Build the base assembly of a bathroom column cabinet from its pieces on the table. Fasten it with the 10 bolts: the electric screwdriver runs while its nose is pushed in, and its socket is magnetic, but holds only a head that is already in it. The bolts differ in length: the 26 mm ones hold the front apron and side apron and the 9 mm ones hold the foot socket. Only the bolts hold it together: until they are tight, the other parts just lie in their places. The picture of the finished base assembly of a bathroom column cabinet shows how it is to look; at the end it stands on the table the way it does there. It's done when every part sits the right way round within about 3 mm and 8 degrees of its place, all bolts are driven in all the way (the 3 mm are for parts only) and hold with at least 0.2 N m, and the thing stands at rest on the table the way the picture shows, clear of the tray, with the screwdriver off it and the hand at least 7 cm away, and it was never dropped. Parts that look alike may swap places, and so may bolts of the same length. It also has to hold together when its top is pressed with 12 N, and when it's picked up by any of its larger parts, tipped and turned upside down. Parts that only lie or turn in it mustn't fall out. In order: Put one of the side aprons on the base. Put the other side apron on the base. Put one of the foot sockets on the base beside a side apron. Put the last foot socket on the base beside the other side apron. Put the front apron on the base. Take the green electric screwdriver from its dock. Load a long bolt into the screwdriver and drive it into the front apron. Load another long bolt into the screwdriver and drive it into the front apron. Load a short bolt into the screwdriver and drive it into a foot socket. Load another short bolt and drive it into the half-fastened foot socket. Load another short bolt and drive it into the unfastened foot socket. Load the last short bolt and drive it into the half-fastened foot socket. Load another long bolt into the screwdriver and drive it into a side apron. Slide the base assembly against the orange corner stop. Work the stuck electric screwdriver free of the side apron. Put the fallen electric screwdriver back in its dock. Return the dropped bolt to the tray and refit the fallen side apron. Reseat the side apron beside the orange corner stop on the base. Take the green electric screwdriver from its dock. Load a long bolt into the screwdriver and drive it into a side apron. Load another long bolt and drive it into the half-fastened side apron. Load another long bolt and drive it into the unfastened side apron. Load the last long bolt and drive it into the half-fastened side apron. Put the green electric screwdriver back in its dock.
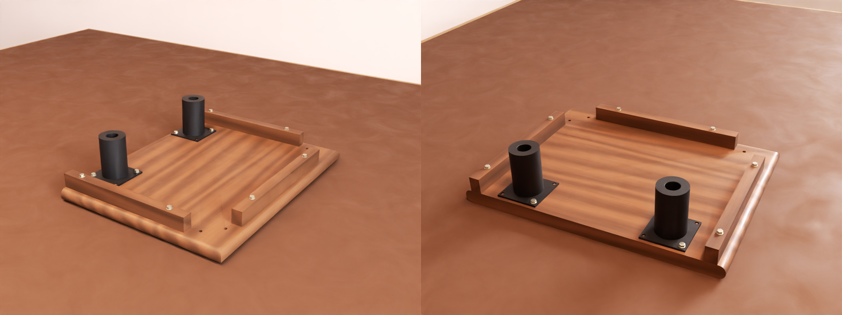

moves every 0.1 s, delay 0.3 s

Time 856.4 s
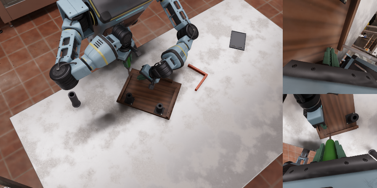C561 R486757436509600501458505409033e421717390 L499794438440576525430435530002e569760491

R498505500501500501500
hold
hold
R497505500501500501500
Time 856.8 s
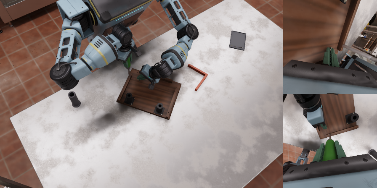C561 R486757436509600501458504409033e421717390 L499794438440576525430435530002e569760491

hold
R497505500500499501500
hold
hold
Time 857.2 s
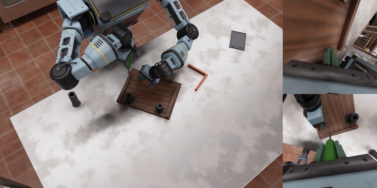C561 R486757436509600500458504409033e421717390 L499794438440576525430435530002e569760491

hold
hold
hold
hold
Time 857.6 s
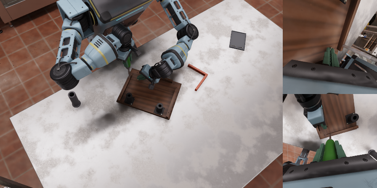C561 R486757437509600500458504409033e421717390 L499794438440576525430435530002e569760491

hold
hold
hold
hold
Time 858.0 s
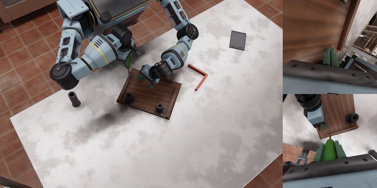C561 R486757437509600500458504409033e421717390 L499794438440576525430435530002e569760491

hold
hold
hold
hold
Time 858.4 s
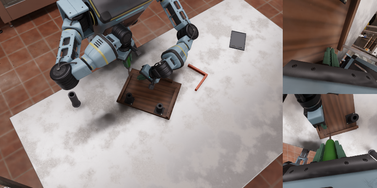C561 R486757437509600500458504409033e421717390 L499794438440576525430435530002e569760491

hold
hold
hold
hold
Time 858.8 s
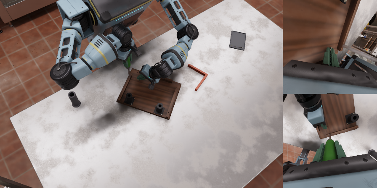C561 R486757437509600500458504409033e421717390 L499794438440576525430435530002e569760491

hold
R497505500
R497505500501500502500
hold
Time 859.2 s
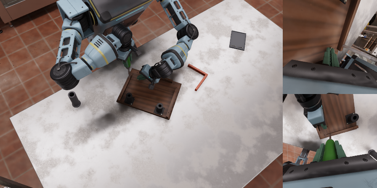C561 R486757437509600500458504409033e421717390 L499794438440576525430435530002e569760491

R498504500
hold
R498504500501500502500
hold
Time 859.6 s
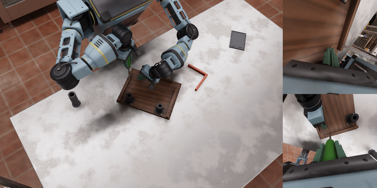C561 R486756437509600500458504409033e421717390 L499794438440576525430435530002e569760491

hold
hold
hold
hold
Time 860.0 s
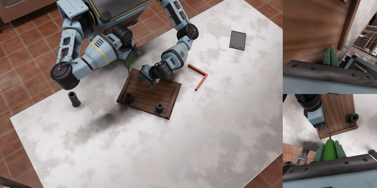C561 R486756437509600500458503409033e422717390 L499794438440576525430435530002e569760491

hold
hold
hold
hold
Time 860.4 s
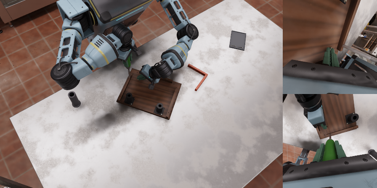C561 R486756437509600500458503409033e422717390 L499794438440576525430435530002e569760491

hold
hold
hold
hold
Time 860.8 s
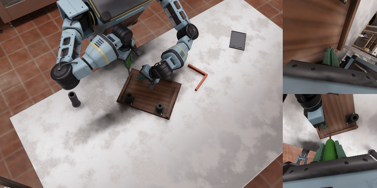C561 R486756437509600500458503409033e422717390 L499794438440576525430435530002e569760491

hold
hold
hold
hold
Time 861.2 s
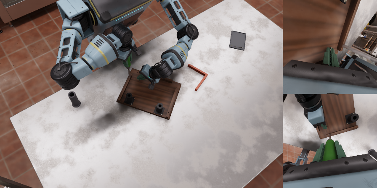C561 R486756437509600500458503409033e422717390 L499794438440576525430435530002e569760491

hold
hold
hold
hold
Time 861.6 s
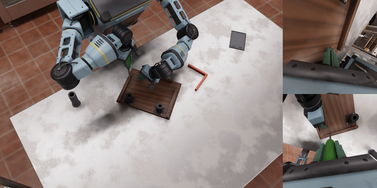C561 R486756437509600500458503409033e422717390 L499794438440576525430435530002e569760491

hold
hold
hold
hold
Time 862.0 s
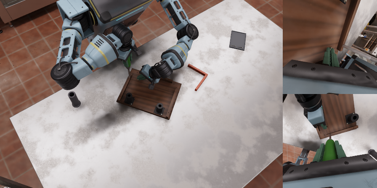C561 R486756437509600500458503409033e422717390 L499794438440576525430435530002e569760491

hold
hold
hold
hold
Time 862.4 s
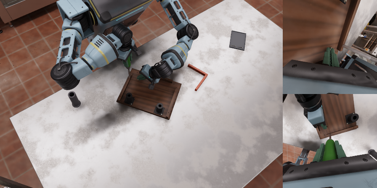C561 R486756437508600500458503409033e422717390 L499794438440576525430435530002e569760491

hold
hold
hold
hold
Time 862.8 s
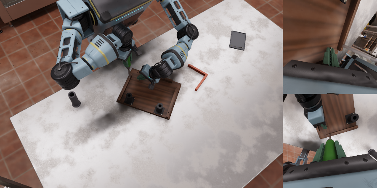C561 R486756437509600500458503409033e422717390 L499794438440576525430435530002e569760491

hold
hold
hold
hold
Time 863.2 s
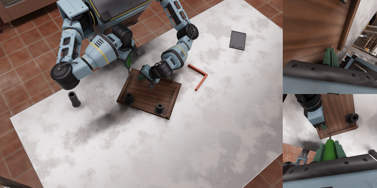C561 R486756437509600500458503409033e422717390 L499794438440576525430435530002e569760491

hold
hold
hold
hold
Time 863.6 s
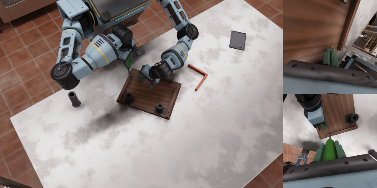C561 R486756437509600500458503409033e422717390 L499794438440576525430435530002e569760491

hold
hold
hold
hold
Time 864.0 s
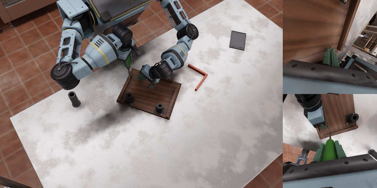C561 R486756437509600500458503409033e422717390 L499794438440576525430435530002e569760491

hold
hold
hold
hold
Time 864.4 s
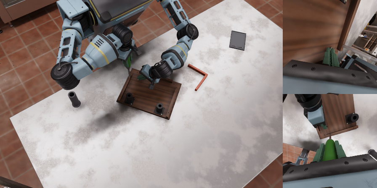C561 R486756437509600500458503409033e422717390 L499794438440576525430435530002e569760491

hold
hold
hold
hold
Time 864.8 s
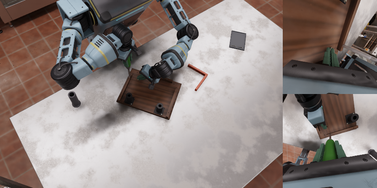C561 R486756437509600500458503409033e422717390 L499794438440576525430435530002e569760491

hold
hold
hold
hold
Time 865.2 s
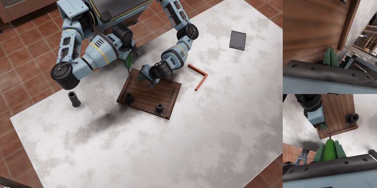C561 R486756437509600500458503409033e422717390 L499794438440576525430435530002e569760491

hold
hold
hold
hold
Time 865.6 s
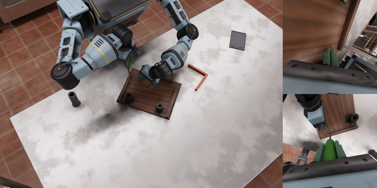C561 R486756437509600500458503409033e422717390 L499794438440576525430435530002e569760491

hold
hold
hold
hold
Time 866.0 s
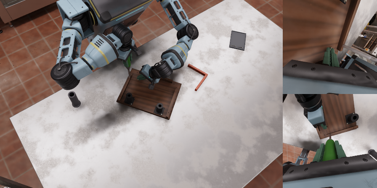C561 R486756437508600500458503409033e422717390 L499794438440576525430435530002e569760491

hold
hold
hold
hold
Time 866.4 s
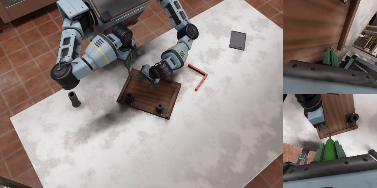C561 R486756437509600500458503409033e422717390 L499794438440576525430435530002e569760491

hold
hold
hold
hold
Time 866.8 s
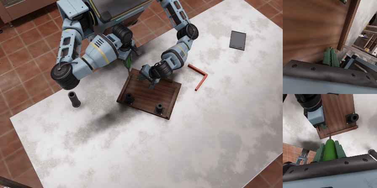C561 R486756437509600500458503409033e422717390 L499794438440576525430435530002e569760491

hold
hold
hold
hold
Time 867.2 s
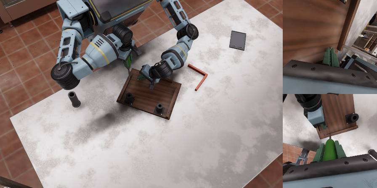C561 R486756437508600500458503409033e422717390 L499794438440576525430435530002e569760491

hold
hold
hold
hold
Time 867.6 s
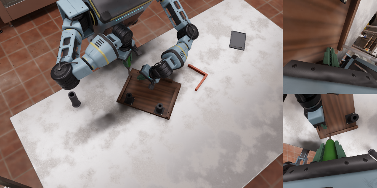C561 R486756437509600500458503409033e422717390 L499794438440576525430435530002e569760491

hold
hold
hold
hold
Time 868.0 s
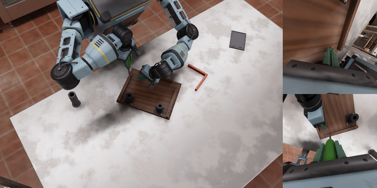C561 R486756437509600500458503409033e422717390 L499794438440576525430435530002e569760491

hold
hold
hold
hold
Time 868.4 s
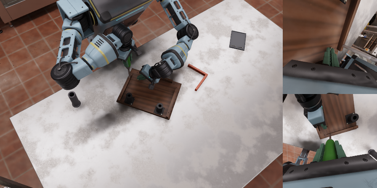C561 R486756437509600500458503409033e422717390 L499794438440576525430435530002e569760491

L501499500
L502493500
R497504500 L504484500
L509479501
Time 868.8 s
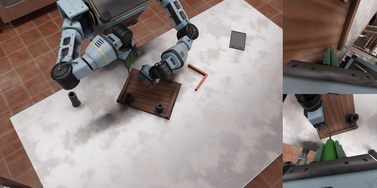C561 R486756437508600500458503409033e422717390 L499794438441576525430435529002e569760491

L522480507501497498500
L534483513501493497500
L542491519502490496500
L545498521503489495500
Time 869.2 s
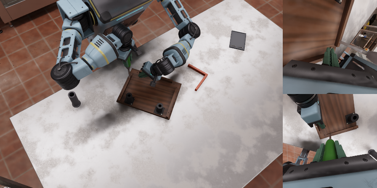C561 R486756437509600500458503409033e422717390 L504786439442577524428437528002e574756492

L546501523503488494500
L547501523503488494500
L547502523503488494500
L546504522503488494500
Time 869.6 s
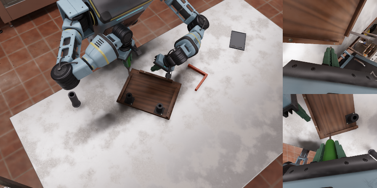C561 R486756437508600500458503409033e422717390 L524784449444581517419442513002e588754507

L545503522503487494500
L546502523503487494500
L546502524503488494500
L546502524503488494500
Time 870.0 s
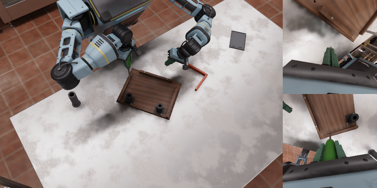C561 R486756437509600500458503409033e422717390 L544785459449586510414450494002e598751525

L546502524503488494500
L547503524502488494500
L547502524502488494500
L545502524503487494500
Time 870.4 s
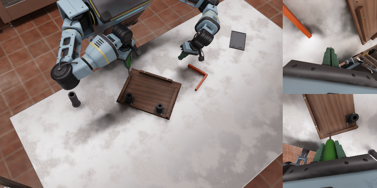C561 R486756437509600500458503409033e422717390 L565786470456589505413458475002e603746543

L546501524503487494500
L547500525503488494500
L546501527503488494500
L545502528503488494500
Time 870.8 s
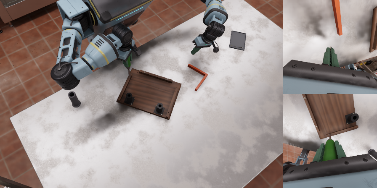C561 R486756437508600500458503409033e422717390 L586787481463593500416467457002e604740558

L547503527502488494500
L548503526502487494500
L548503526503487494500e498487515
L549502525503488494500
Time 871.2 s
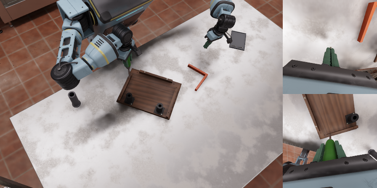C561 R486756437508600500458503409033e422717390 L606787493472596497423476441002e603734570

L550499524503488493500
L550499524503487493500
L549499522502487494500
L548500521502488494500
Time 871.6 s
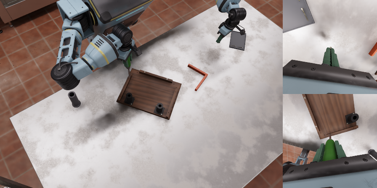C561 R486756437508600500458503409033e422717390 L628788505481598497435485426002e602730575

L547502522503488493500
L546504523503488493500
L544503522503488494500
L540503521502489495500
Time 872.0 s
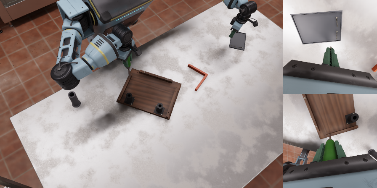C561 R486756437509600500458503409033e422717390 L650788515491600498450493414002e603730574

L529508515502493496500
L518513510502495497500
L508512504
L502509501
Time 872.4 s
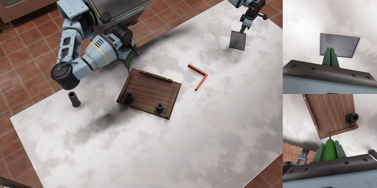C561 R486756437508600500458503409033e422717390 L667791525497600500463499407002e604732568

L500505499500500499500
L500502499
hold
hold
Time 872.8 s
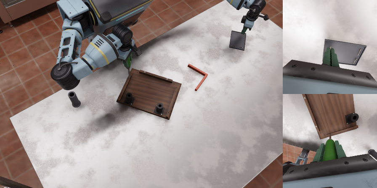C561 R486756437508600500458503409033e422717390 L669795526499600501465501406002e604733567

hold
hold
hold
hold
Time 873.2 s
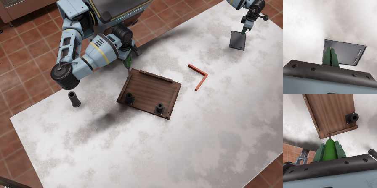C561 R486756437508600500458503409033e422717390 L669795526500600501465501406002e604733567

hold
hold
hold
hold
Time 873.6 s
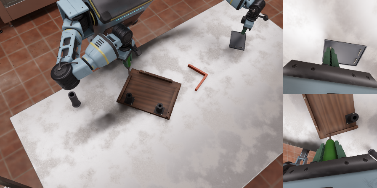C561 R486756437508600500458503409033e422717390 L669795526500600501465501406002e604733567

L500501500
L499503500
L499504500
L500504500
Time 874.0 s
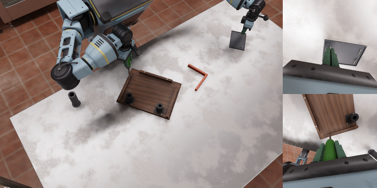C561 R486756437508600500458503409033e422717390 L669795526500600501465501406002e604733567

L500504499
L499504499
L500504500
L501504500
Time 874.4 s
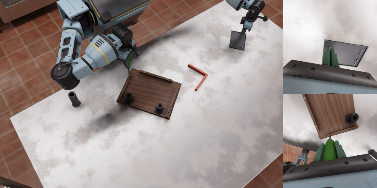C561 R486756437508600500458503409033e422717390 L669797526499600501465501406002e604734567

L500504500
L500504500
L500504500
L500503500
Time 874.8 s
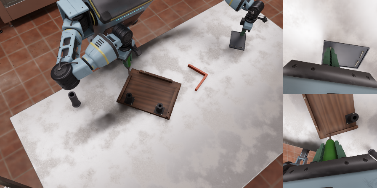C561 R486756437508600500458503409033e422717390 L669798526499600501465501406002e604734567

L500503500
R500499500500500500500 L500500500
hold
hold
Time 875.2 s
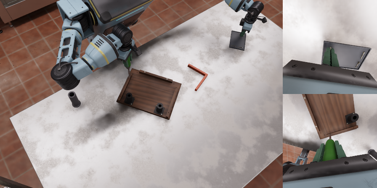C561 R486756437509600500458503409033e422717390 L669799526500600501465501406002e604735567

hold
hold
hold
hold
